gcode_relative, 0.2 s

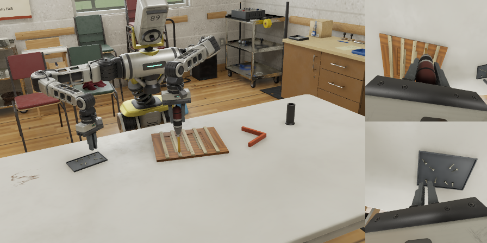R 315 -372 47, 0 0 -100, 55 -83 0, 9. L 496 -44 173, 1 0 -100, -26 -97 0, 36. Base. Camera 1744 -518 734, -85 34 -39, 39 92 -5

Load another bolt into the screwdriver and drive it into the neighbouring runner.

T1 G91 G1 X0.0 Y0.0 Z0.0 A0.0 B0.0 C0.0 S9.7
T2 G91 G1 X0.1 Y-0.7 Z-1.6 A0.0 B0.0 C0.0 S0.0
